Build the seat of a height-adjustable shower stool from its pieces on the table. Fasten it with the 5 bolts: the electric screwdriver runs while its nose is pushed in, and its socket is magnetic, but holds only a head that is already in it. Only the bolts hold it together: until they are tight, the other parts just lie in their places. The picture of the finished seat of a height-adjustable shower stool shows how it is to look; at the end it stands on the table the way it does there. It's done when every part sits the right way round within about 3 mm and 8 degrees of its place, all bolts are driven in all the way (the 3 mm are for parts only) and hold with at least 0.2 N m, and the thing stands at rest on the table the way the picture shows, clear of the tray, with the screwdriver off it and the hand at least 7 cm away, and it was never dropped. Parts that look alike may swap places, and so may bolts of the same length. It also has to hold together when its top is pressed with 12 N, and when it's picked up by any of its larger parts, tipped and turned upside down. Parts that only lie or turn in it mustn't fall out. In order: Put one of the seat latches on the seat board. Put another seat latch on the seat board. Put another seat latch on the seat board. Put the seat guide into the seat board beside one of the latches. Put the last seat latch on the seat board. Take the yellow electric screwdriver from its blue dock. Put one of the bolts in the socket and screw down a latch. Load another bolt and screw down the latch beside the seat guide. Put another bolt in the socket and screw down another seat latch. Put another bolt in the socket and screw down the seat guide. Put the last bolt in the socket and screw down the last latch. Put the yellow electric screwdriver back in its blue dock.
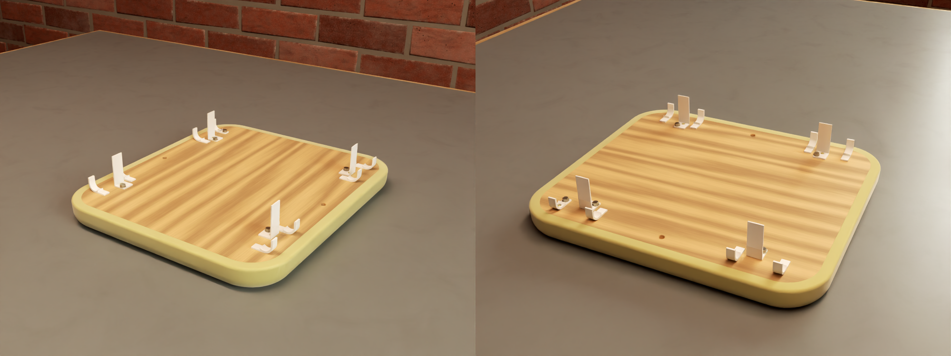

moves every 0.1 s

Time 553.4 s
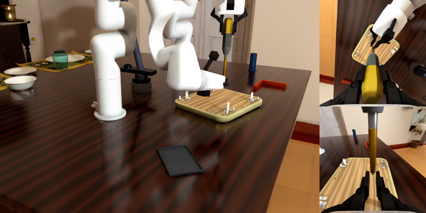C521 R560578530567524571573501431014e470473513 L563531533500600499402500518031e544479638

hold
hold
hold
hold
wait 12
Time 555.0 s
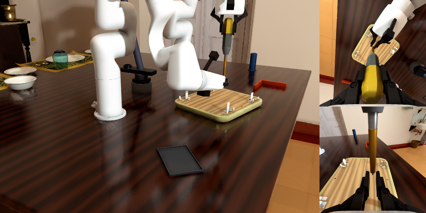C521 R560578530567524571573501431014e470473513 L563531533500600499402500518031e544479638

hold
hold
hold
hold
hold
